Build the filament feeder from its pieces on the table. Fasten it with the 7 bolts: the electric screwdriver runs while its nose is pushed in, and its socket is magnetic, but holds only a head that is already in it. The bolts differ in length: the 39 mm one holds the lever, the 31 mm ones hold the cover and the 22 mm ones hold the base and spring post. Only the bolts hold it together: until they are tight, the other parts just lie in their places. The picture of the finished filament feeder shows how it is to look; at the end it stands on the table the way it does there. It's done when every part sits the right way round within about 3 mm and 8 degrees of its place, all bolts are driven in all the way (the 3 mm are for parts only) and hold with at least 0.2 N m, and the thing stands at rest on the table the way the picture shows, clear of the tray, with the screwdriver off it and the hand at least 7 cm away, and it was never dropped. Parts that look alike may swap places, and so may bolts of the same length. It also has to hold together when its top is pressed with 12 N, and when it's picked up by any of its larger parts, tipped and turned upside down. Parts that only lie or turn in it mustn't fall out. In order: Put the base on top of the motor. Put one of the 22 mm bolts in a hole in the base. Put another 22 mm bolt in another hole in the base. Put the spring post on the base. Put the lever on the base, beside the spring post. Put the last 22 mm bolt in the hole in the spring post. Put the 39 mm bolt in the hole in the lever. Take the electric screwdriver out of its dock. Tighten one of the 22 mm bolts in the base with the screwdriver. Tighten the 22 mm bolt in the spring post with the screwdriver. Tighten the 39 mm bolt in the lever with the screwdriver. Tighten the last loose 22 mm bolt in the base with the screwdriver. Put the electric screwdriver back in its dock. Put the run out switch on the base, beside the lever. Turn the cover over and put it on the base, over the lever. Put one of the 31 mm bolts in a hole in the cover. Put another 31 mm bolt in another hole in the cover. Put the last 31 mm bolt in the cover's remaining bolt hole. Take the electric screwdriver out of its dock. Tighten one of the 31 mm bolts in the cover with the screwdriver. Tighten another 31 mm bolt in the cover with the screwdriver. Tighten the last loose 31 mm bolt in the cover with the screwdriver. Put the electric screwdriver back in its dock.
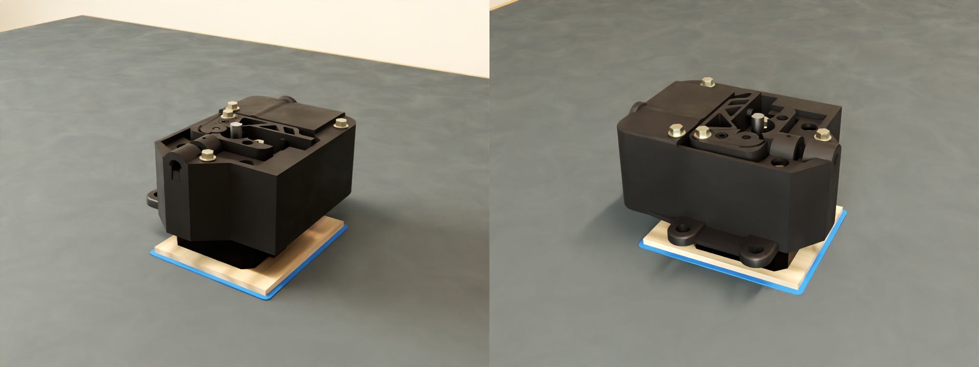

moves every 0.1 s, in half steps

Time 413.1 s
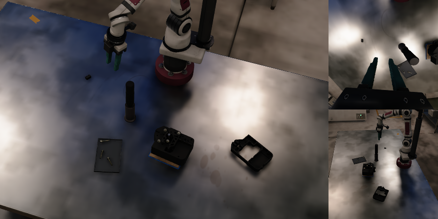C553 R470833554488599505573512433032

R455532546519442506500
R457538546521442504500
R459544545522444501500
R459550545522444499500
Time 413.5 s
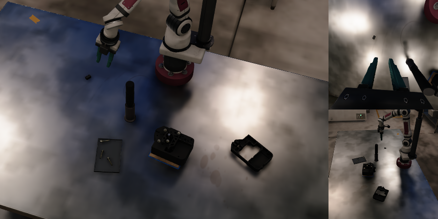C553 R461841564483598513594520472032

R459556545524444499500
R459562547526444499500
R459566545526446497500
R459572545525446493500
